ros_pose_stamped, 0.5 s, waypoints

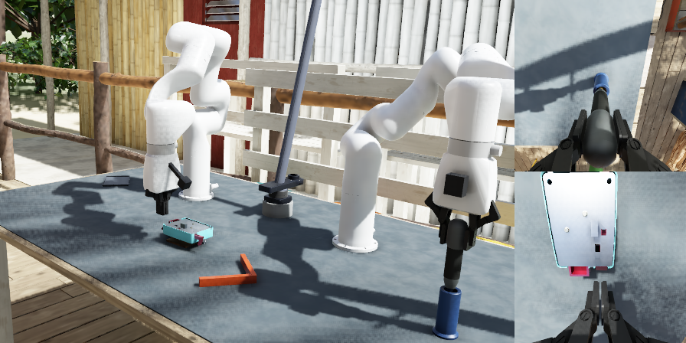R 416 -78 95, -1 0 -100, 100 3 -1, 3. L 349 704 204, 1 -1 -100, 0 100 -1, 35. Camera 1287 1016 518, -74 -64 -22, -66 75 4
right_pose: {position: {x: 0.4159, y: -0.0783, z: 0.0947}, orientation: {x: -0.697, y: -0.717, z: 0.003, w: 0.006}}
right_gripper: {position: 0.0025}
left_pose: {position: {x: 0.3494, y: 0.7037, z: 0.2041}, orientation: {x: 0.000, y: 1.000, z: -0.004, w: 0.007}}
left_gripper: {position: 0.0353}

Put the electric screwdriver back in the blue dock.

right_pose: {position: {x: 0.4159, y: -0.0782, z: 0.0947}, orientation: {x: -0.697, y: -0.717, z: 0.003, w: 0.006}}
right_gripper: {position: 0.0063}
left_pose: {position: {x: 0.3490, y: 0.7044, z: 0.1939}, orientation: {x: 0.000, y: 1.000, z: -0.005, w: 0.007}}
left_gripper: {position: 0.0003}
